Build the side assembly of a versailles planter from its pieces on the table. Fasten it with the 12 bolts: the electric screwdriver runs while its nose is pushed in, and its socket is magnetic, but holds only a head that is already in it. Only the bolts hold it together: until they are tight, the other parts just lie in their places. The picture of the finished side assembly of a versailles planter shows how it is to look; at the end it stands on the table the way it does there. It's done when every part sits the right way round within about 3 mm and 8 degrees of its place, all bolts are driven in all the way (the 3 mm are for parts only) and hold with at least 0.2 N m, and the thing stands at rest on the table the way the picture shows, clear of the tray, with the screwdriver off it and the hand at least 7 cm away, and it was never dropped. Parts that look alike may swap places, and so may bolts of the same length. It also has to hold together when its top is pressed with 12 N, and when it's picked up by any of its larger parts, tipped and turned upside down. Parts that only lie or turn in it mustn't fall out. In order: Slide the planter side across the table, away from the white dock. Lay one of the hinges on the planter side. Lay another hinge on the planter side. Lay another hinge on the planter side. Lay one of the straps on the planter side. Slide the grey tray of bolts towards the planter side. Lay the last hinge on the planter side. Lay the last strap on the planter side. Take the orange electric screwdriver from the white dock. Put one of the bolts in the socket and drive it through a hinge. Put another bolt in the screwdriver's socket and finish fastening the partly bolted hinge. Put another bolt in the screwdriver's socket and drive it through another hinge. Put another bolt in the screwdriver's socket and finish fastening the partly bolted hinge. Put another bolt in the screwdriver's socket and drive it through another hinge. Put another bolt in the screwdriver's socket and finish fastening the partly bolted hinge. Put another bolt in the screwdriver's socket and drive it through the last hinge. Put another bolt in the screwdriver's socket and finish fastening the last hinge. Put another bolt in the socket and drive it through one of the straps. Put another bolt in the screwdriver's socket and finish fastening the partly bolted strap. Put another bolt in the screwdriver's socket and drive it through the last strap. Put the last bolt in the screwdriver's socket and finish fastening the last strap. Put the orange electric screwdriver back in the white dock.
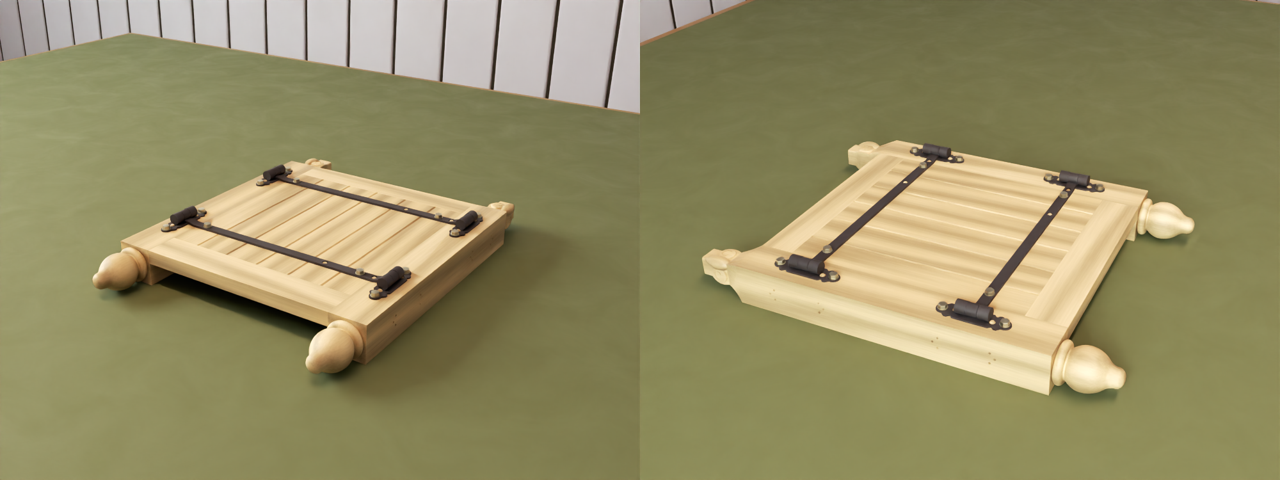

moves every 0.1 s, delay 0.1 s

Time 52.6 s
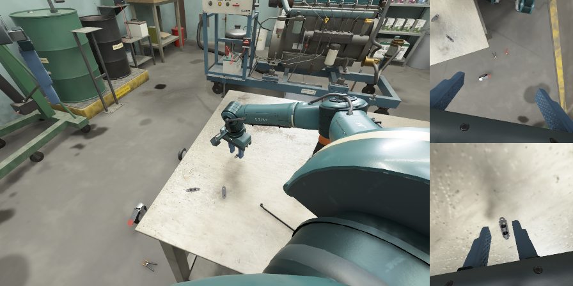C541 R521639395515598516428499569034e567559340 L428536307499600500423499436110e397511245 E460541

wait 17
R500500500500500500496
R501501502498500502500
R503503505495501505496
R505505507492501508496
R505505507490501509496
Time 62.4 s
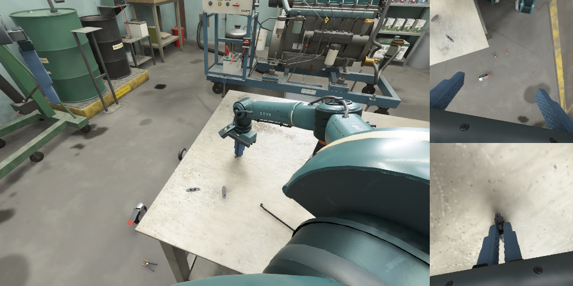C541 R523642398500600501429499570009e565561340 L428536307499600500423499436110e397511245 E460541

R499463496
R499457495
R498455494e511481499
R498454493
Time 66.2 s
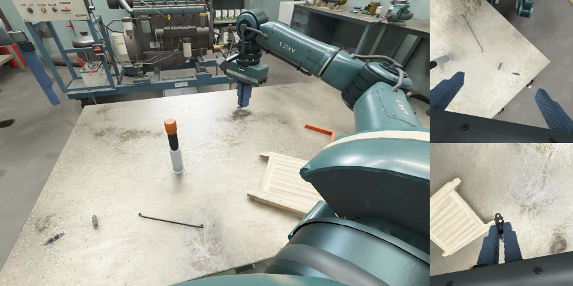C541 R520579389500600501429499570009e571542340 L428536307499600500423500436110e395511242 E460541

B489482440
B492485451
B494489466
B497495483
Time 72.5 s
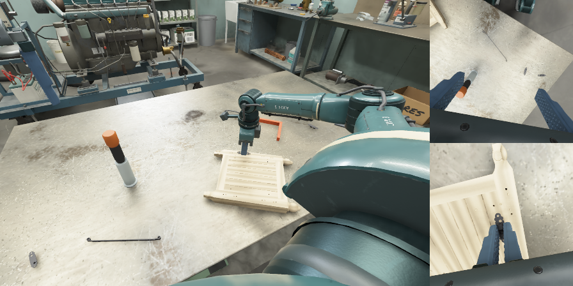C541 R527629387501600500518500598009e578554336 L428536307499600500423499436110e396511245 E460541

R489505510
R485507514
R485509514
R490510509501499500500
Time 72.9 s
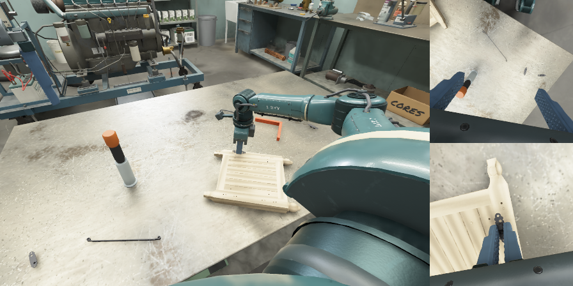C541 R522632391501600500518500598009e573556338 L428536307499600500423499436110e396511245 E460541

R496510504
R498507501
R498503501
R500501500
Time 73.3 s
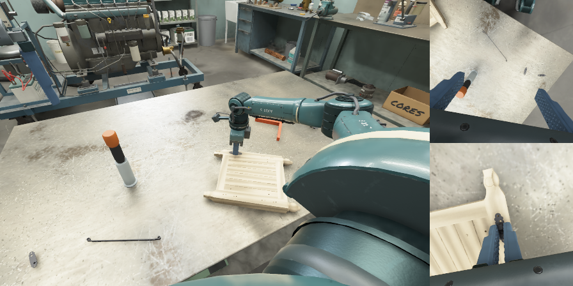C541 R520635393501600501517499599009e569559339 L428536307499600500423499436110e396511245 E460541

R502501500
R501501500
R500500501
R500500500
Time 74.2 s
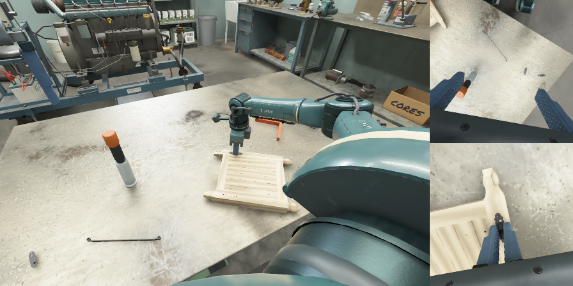C541 R520636393501600501517499599009e569559339 L428536307499600500423499436110e396511245 E460541

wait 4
R500501500500500500515
R500501500500500500510
hold
hold
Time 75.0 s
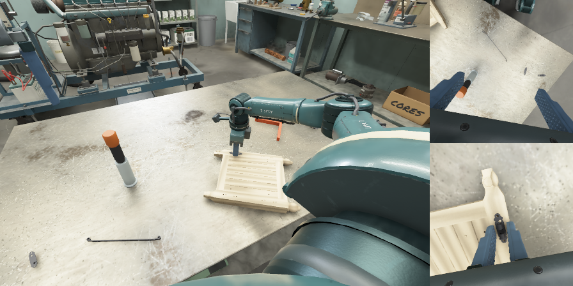C541 R520636393501600501517499599019e569559339 L428536307499600500423499436110e396511245 E460541

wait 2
R500500500500500500506
R500496500
R500493500500500500508
R500491501
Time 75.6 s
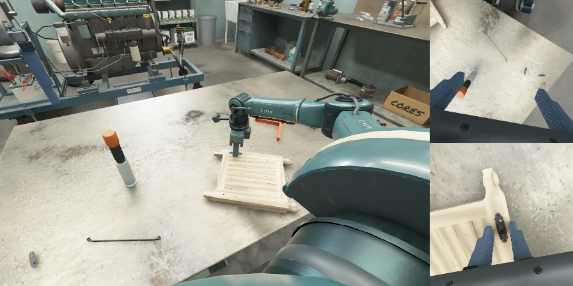C541 R520635393501600501517499599025e569559339 L428536307499600500423499436110e396511245 E460541

R500493501
R500496500
hold
hold
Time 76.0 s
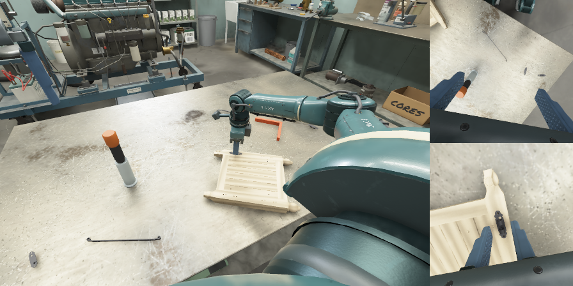C541 R520632393501600501517499599030e569558339 L428536307499600500423499436110e396511245 E460541

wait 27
E510500
E535500
E568500
E599500
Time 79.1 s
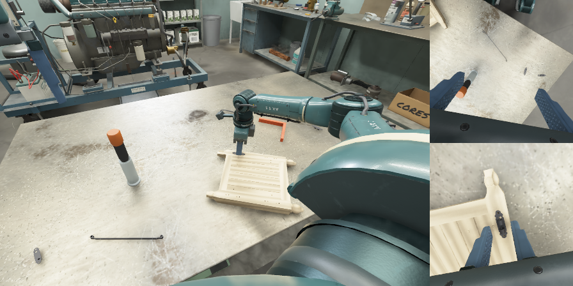C541 R527632392501600501521499598030e574558336 L431536310499600500421499439110e397511250 E462541

E616500
E615500
E595500
E561500
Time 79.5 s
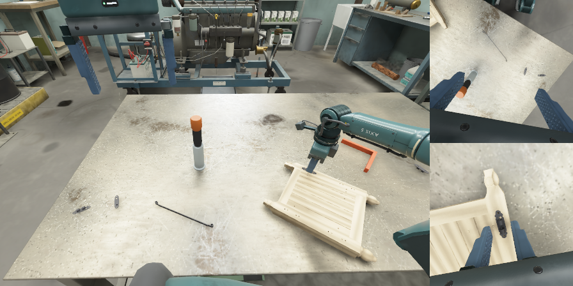C541 R594632364501600500561499579030e612558293 L472536331499600501402499479110e416511291 E488541

hold
hold
hold
hold
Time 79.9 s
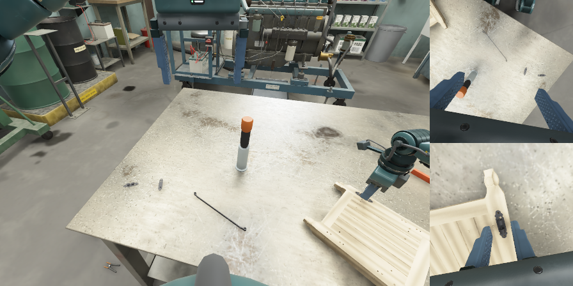C541 R620632341501600500576499565030e623558268 L493536334499600501400499500110e430511307 E500541

hold
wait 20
L497505501500497500500e495499499
L492513503500493501493e489497497
L485523506500487502500e483494494
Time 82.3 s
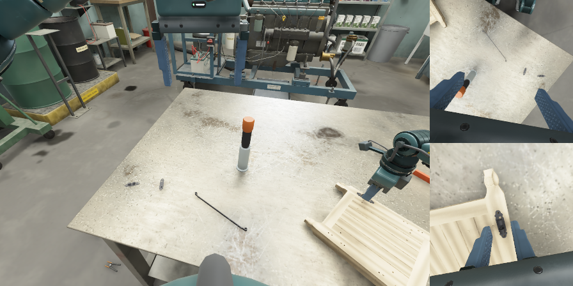C541 R620633340501600500576499564030e623558267 L493538335499600501400499498110e429511307 E500541

L480531508500482502488e479492492
L477537510500479502500e477499494
L475540510500478502495
L473542511500477503500
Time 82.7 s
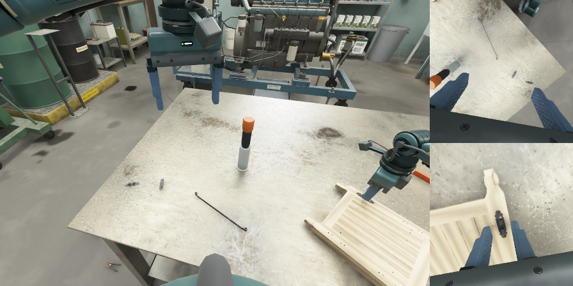C541 R620633341501600500576499564030e623558267 L484552338496600500404496471093e421510304 E500541

L473541511500477503495
L474541511501477503500
L474541510502477503495
L473541510502477503500e486514498
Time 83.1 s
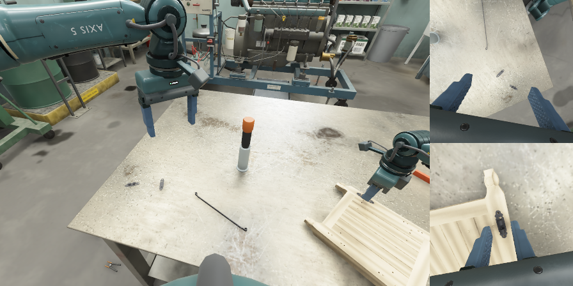C541 R620633340501600500576499565030e623558267 L473570343492600499420492440083e413517305 E500541

L474540510501478503495
L474541510501477503500
L474541510502477503495
L474541510503477503500
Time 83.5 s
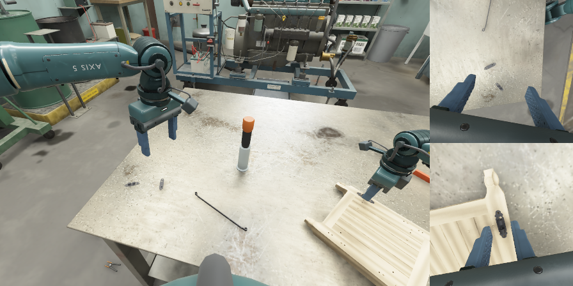C541 R620632340501600500576499565030e623558267 L461587347488599497445491417073e408524304 E500541

L474540511503478504494
L474540511503478504500
L475540511503477503495
L475540511504477503500
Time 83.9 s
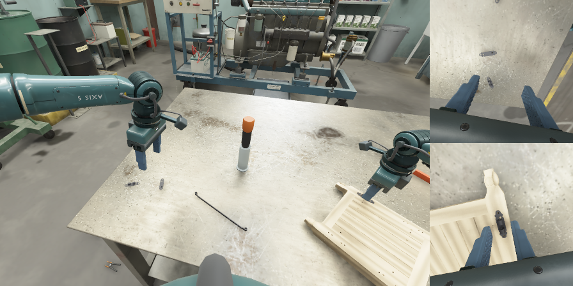C541 R620632340501600500576499564030e623558267 L450604352484599496476492403062e405531304 E500541

L474541510504478504495e500516501
L475540510503480503500
L475538510503482503500
L477535509503486502500
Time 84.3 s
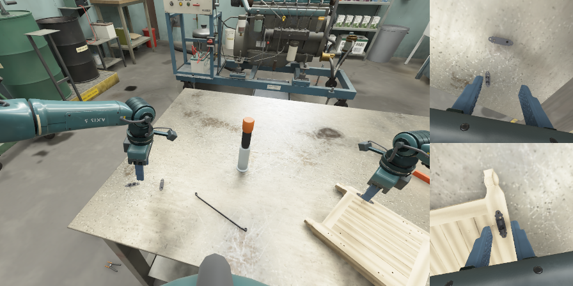C541 R620633340501600500576499564030e623558267 L440620356481598495505496400056e405540304 E500541

L480529508502491501500
L484522507501496501500
L488516505501498501500
L493509503
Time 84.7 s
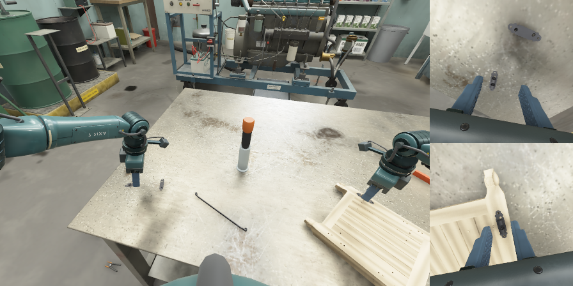C541 R620633340501600500576499565030e623558267 L431634360479598495520499402056e406547304 E500541

hold
hold
L500499500
hold
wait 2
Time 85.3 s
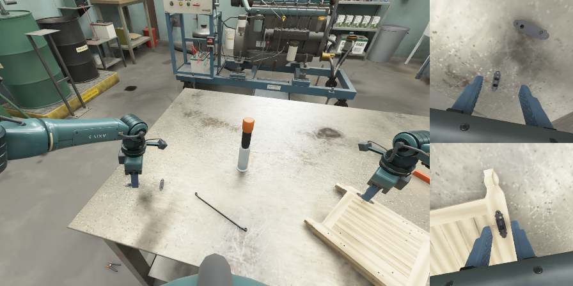C541 R620633340501600500576499564030e623558267 L430635360479598495521500402056e406549304 E500541

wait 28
L499501500500500499496
L496504500501500496500
L493507501501499494496
L491509500502499492500
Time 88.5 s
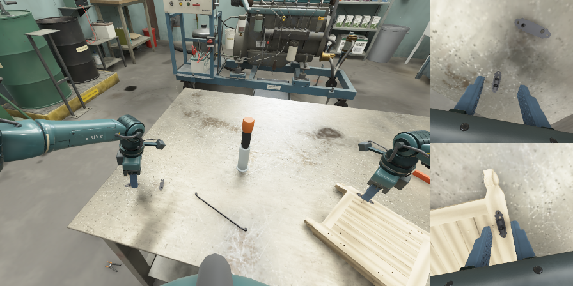C541 R620633340501600500576499565030e623558267 L429636360482598496521500402049e405549304 E500541

L491511501502499491496
L491511501502499490500
L491511501502498491496
L494510500502499494500
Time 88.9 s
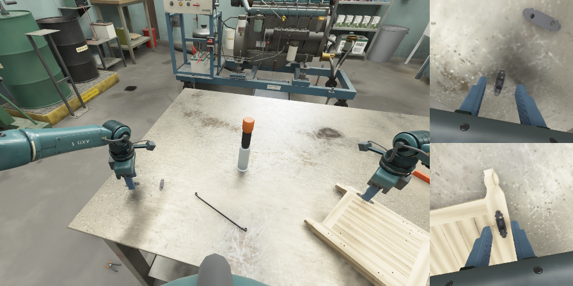C541 R620633340501600500576499565030e623558267 L425641360496600498523499403041e400552300 E500541

L497509500501500498496
hold
L500501500500500500496
hold
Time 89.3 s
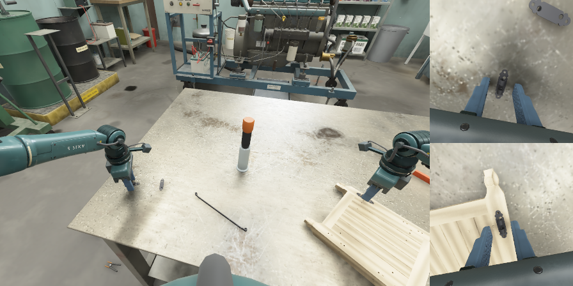C541 R620633340501600500576499564030e623558267 L424644361499600499523500403036e398554299 E500541

L500500500500500500496
hold
L500500500500500500496
hold
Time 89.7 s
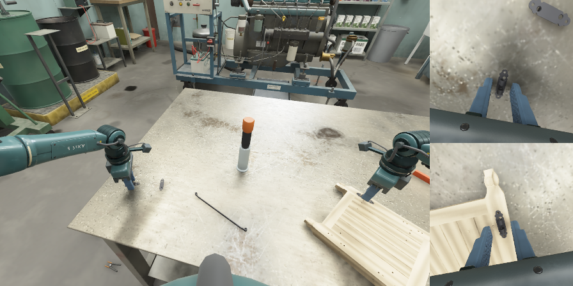C541 R620633340501600500576499564030e623558267 L424644361499600499523500403025e398554299 E500541

L500500500500500500496
hold
L500500500500500500496
hold
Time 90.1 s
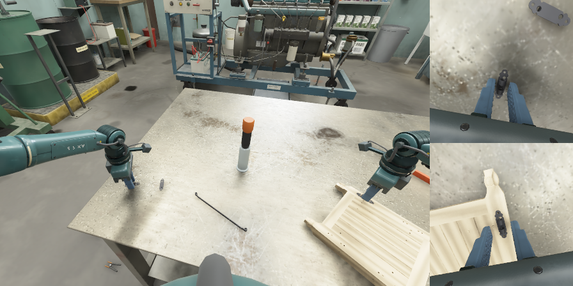C541 R620633340501600500576499564030e623558267 L424644361499600499523500403020e398554299 E500541

L500500500500500500496
hold
L500500500500500500497
hold
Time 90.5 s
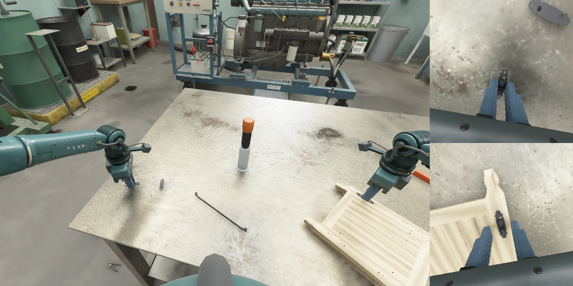C541 R620633340501600500576499565030e623558267 L424644361499600499523500403012e398554299 E500541

L500500500500500500497
hold
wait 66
R499495501 L501496499
R497487502 L503489497
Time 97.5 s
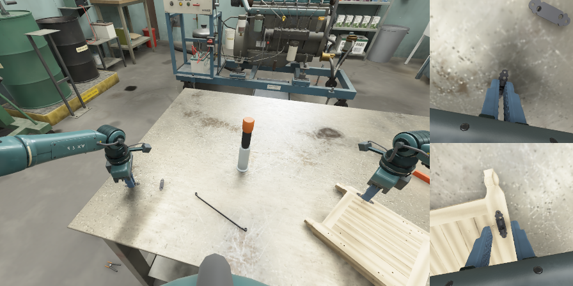C541 R620633340501600500576499564030e623558267 L424644361499600499523500403009e398554299 E500541

R492479505 L506479494
R486474508 L510470490
R478477512499500500500 L515467485
R472484515 L522470479
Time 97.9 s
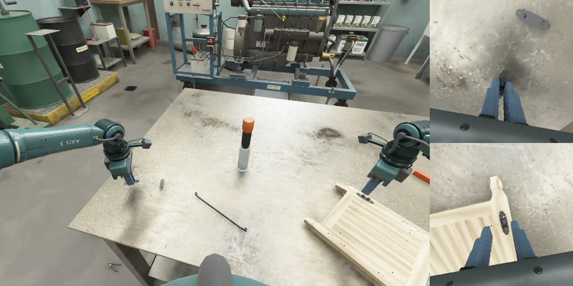C541 R617625342501600500576499564030e623556268 L426635358499600500523500403009e394549297 E500541

R473492515 L527477474e493483496
R479497512 L531483471
R487500507 L531487471
L529490473
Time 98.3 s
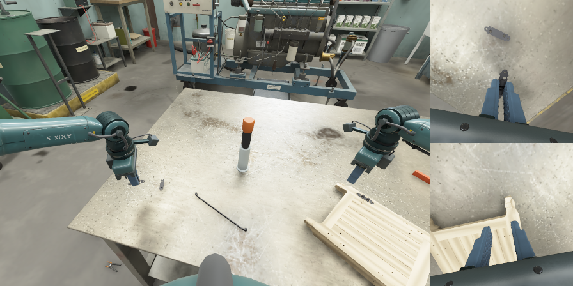C541 R606621348501600499576500564030e619557275 L437625347499600500523500403009e391542295 E500541

L523492478
R500500500 L516494485
L509496491
hold
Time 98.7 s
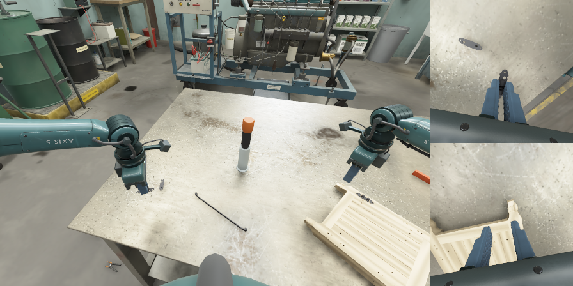C541 R605621349501600499576500564030e618557276 L447621338499600500523500403009e391541295 E500541

hold
hold
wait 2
B500499500
B499496500
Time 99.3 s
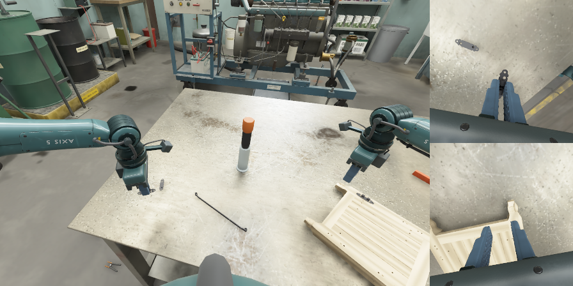C541 R605621349501600499576500564030e619557276 L448621337499600499523500403009e391540295 E500541

L501500500 B498493500
B497490500
B497488500
B496485500
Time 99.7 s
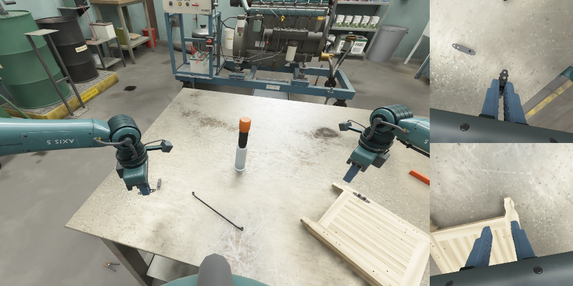C541 R605621349501600499576500564030e618557276 L448621337499600499523500403009e390540295 E500541

B495483500
B495480500
B494477500
B493475500
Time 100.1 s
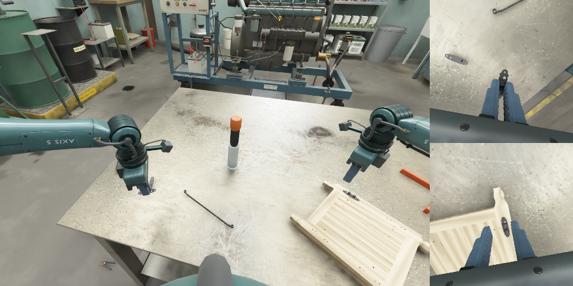C541 R605621349501600499576500564030e617557276 L448621337499600499523500403009e390540296 E500541

B493473500
B493472500
B492469501
B491467501
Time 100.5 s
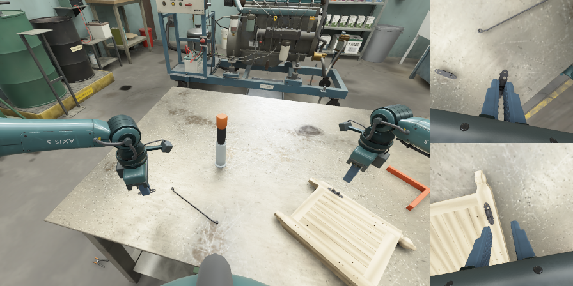C541 R605621349501600499576500564030e617557276 L448621337499600499523499403009e390540296 E500541

B491466500
B490465500
B490463500
B490462500
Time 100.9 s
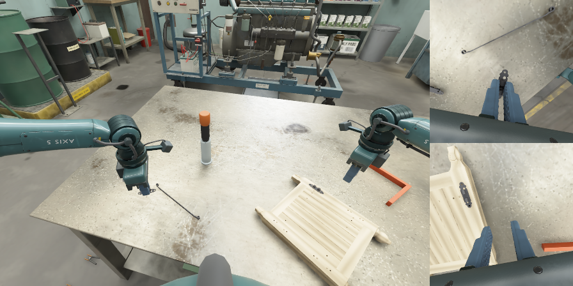C541 R605621349501600499576500564030e617557276 L448621337499600499523499403009e389540296 E500541

B490461500
B490460500
B489460500
B489460500
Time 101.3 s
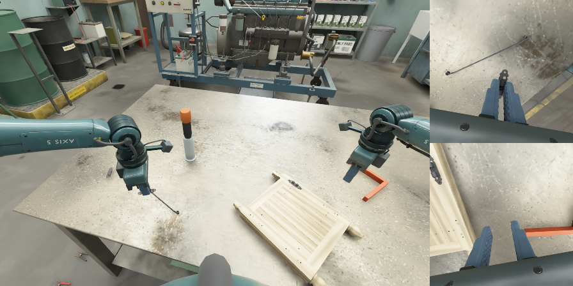C541 R605621349501600499576500564030e616557276 L448621337499600499523500403009e389540296 E500541

B489460501
B489459501
B489460500
B490460500
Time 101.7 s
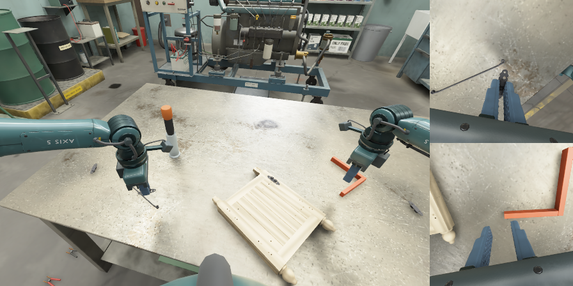C541 R605621349501600499576500564030e619557276 L448621337499600499523500403009e391540295 E500541

B490461500
B490462500
B490463500
B490464500
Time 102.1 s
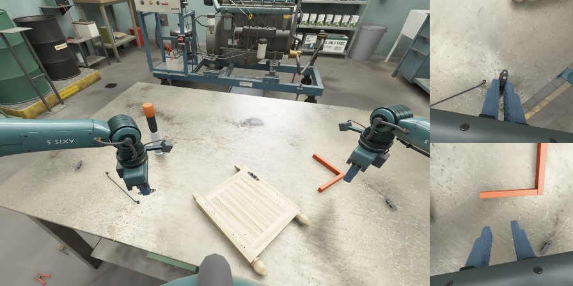C541 R605621349501600499576500564030e616557276 L448621337499600499523500403009e389540296 E500541

B491465500
B491467500
B492468501
B492470501
